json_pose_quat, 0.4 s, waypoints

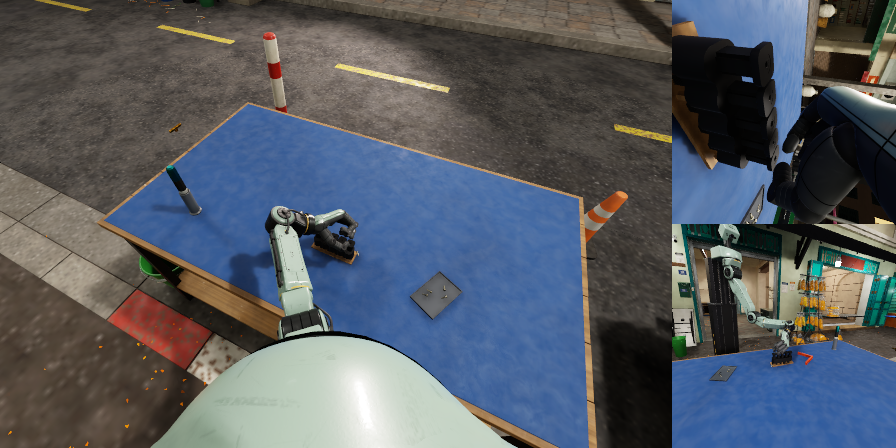R 628 -112 95, -44 -69 -58, 84 -54 0, 6, tips 22 38 128, 24 74 130, 8 52 89, -13 49 80. Base. Camera 104 -7 886, 61 -6 -79, -10 -100 0
{"arm": {"position": [0.628, -0.112, 0.095], "rotation": [0.221, 0.778, 0.427, -0.403], "gripper": 0.006, "thumb": [0.022, 0.038, 0.128], "index": [0.024, 0.074, 0.130], "middle": [0.008, 0.052, 0.089], "ring": [-0.013, 0.049, 0.080]}, "base": [0.000, 0.000, 0.000]}

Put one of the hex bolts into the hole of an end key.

{"arm": {"position": [0.623, -0.126, 0.220], "rotation": [0.068, 0.820, 0.506, -0.257], "gripper": 0.005, "thumb": [0.022, 0.038, 0.129], "middle": [0.008, 0.052, 0.090]}}
